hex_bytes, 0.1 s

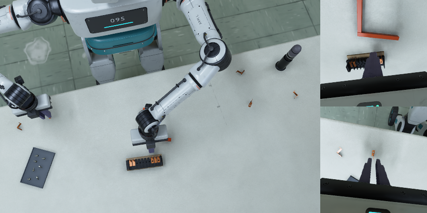R -458 1209 318, 0 100 0, 97 0 26, 14. L -27 1222 181, 3 98 -21, 99 0 16, 0. Base. Camera 1278, 1 96 28, 100 -1 0

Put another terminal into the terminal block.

81F80A821800800800E3F800800800800800800FFF800800800
